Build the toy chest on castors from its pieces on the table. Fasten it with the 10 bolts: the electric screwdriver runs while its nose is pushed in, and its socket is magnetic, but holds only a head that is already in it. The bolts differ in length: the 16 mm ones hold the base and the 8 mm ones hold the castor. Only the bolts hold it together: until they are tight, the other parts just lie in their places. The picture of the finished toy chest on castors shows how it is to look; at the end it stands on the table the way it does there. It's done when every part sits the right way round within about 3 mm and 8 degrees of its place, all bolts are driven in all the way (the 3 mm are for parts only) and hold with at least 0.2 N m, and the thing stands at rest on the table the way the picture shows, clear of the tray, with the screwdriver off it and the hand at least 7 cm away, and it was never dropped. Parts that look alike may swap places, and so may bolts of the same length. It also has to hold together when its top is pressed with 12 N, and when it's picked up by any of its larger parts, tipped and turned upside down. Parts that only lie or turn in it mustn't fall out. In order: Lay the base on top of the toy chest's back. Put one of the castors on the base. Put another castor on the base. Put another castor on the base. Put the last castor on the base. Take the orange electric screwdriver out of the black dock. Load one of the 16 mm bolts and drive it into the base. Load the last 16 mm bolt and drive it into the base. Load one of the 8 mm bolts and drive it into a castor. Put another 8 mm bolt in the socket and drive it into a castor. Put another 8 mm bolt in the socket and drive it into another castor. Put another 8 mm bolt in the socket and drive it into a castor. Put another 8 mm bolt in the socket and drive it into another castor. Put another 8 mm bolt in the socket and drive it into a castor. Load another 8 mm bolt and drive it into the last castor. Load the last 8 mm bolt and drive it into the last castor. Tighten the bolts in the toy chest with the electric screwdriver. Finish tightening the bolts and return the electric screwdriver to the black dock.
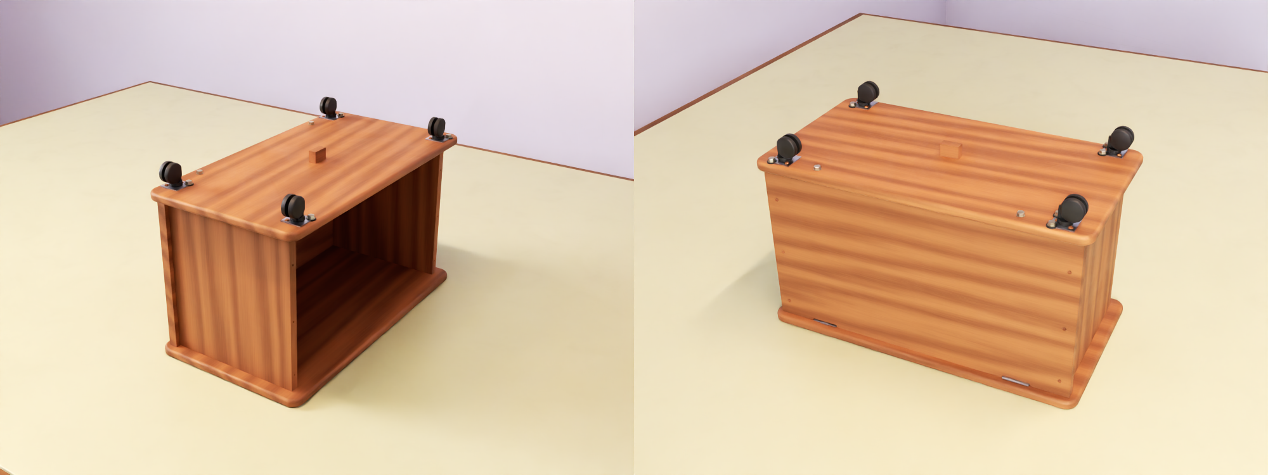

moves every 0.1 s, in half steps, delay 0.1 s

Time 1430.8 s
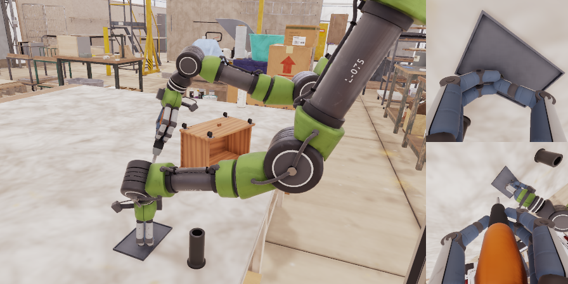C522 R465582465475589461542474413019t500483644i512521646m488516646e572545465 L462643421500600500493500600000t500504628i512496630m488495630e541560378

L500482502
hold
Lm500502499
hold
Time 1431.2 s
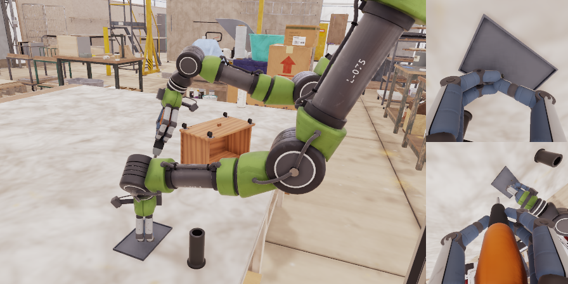C522 R465583465475589461542474413019t500483644i512521646m488516646e572545465 L461640422500600500493500600000t500504628i512496630m488495630e542560378

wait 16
L504492501
L504484501
L502472511510506512500
L499462526523514527500
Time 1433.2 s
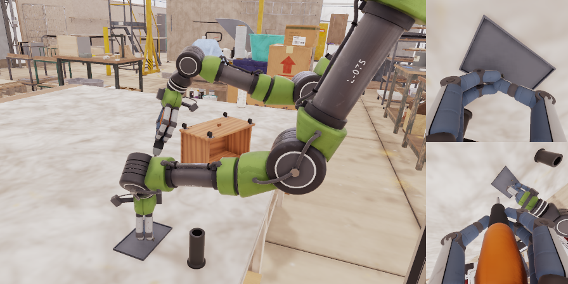C522 R465583465475589461542474413019t500483644i512521646m488516646e572545465 L461638422500600500493500600000t500504628i512496630m488495630e542560378

L498460542540524544500
L496460554552530557500
L494464562559534564500
L491466566562536567500
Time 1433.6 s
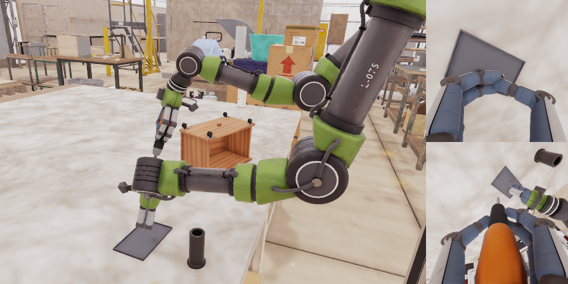C522 R465582465475589461542474413019t500483644i512521646m488516646e572545465 L460632430477594525510477597000t500504628i512496630m488495630e551563375

L489470569564538569500
L488472573566538570500
L491466568557532562500
L495458556547524550500
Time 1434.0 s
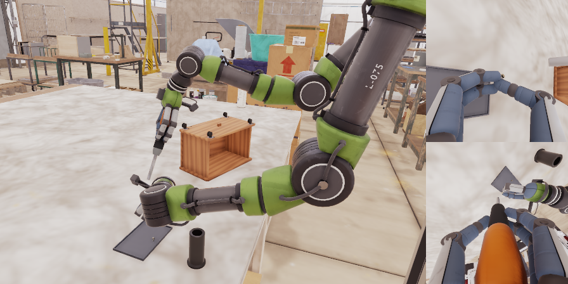C522 R465582465475589461542474413019t500483644i512521646m488516646e572545465 L458627443456563563544454577000t500504628i512497630m488495630e552563373

L503460539530516532500t500498499m500502499
L508468524i500502499m500503499
L506478511
Lt500499500i500501499m500502499
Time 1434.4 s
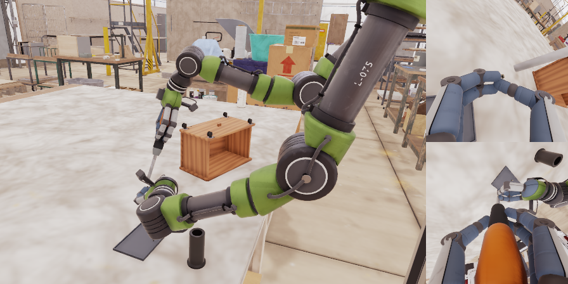C522 R465583465475589461542474413019t500483644i512521646m488516646e572545465 L457620449452542577559451564000t500504628i512497630m488495630e546562375

L504496503
hold
Lt500498499m500502499
hold
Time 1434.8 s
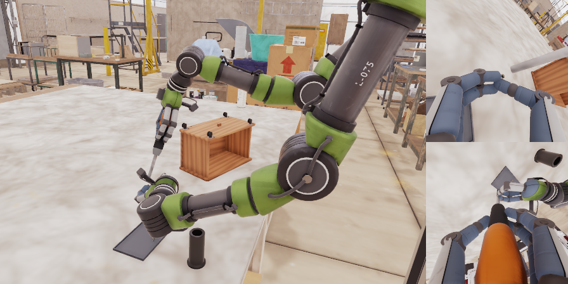C522 R465583465475589461542474413019t500483644i512521646m488516646e572545465 L458620450452542577559451564000t500504628i512497630m488495630e546562375

hold
Lt500499500
hold
hold
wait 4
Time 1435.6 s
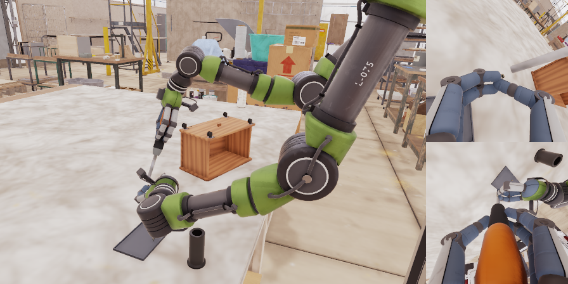C522 R465582465475589461542474413019t500483644i512521646m488516646e572545465 L458620450452542577559451564000t500503628i512497630m488495630e546562375

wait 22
R504498501502496502500
R504502499505484507500
R506506499508472514500
R507508497509464516500
R509508498509464516500
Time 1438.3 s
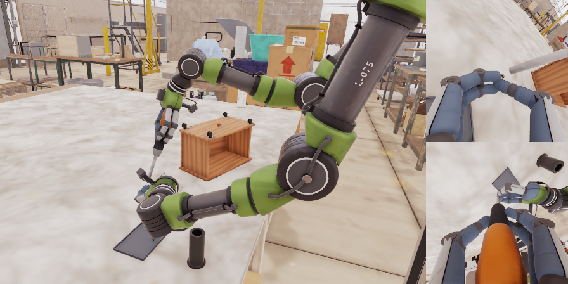C522 R465584464475589461552479417019t500483644i512521646m488516646e573546465 L458620450452542577559451564000t500503628i512497630m488495630e546562375

R505506497508476512500 L504496501
R503508496
R501506496
R500504498
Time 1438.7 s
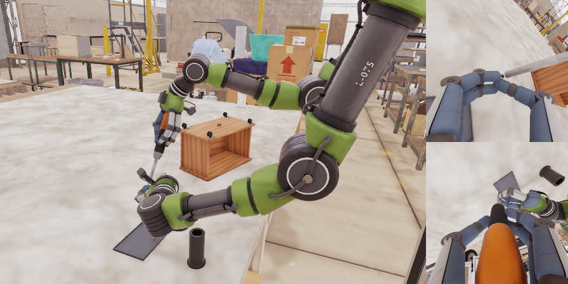C522 R465585464475589462564486424019t500483644i512521646m488516646e576548465 L458620450452542577559451564000t500503628i512497630m488495630e546562375

R502502498
R502500500500496502500 Li500501500
R502498500503486507500 L502496500
R504496503503484507500 Li500502499
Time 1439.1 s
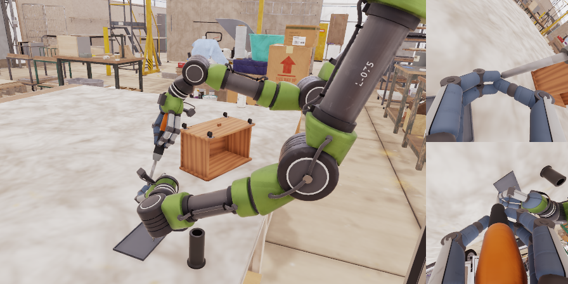C522 R465586463475589461565486425019t500483644i512521646m488516646e576548465 L458620450452542577559451564000t500503628i512496630m488495630e546562375

R502494500500498500500 Lt500497498i500503498m500503498
R502496500495516493500 Lt500499500i500501499m500501499
R502496498492528488500 Li500501499m500502499
R506498499494526489500
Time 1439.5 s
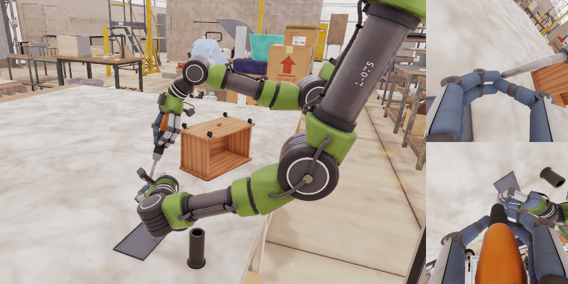C522 R465586463475589461565486425019t500483644i512521646m488516646e576548466 L458620450452542577559451564000t500503628i512497630m488495630e546562375

R506498499498506498500 Lt500499499i500502499
R508500502505484507500 Lt500498499
R504500503508470514500
R502498502508472512500 Lt500500501i500501499
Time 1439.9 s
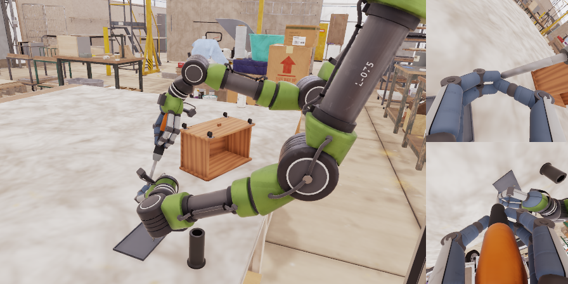C522 R465586463474589461563485424019t500483644i512520646m488516646e576548465 L458620450452542577559451564000t500503628i512497630m488495630e546562375

R500498500502494502500m500484494 Lt500499500
R502498500495514493500 Lt500500499
R502498498494522491500
R504498501495518493500 Li500502499
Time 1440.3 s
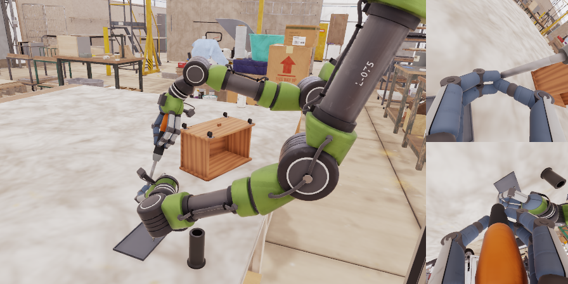C522 R465587464474588461565486425019t500483644i512521646m488516646e577548466 L458620450452542577559451564000t500503628i512496631m488495630e546562375

Lt500498499i500503499m500503499
R504498501498504498500 Lt500496498i500504498m500504498
hold
Lt500497499i500503498m500502499
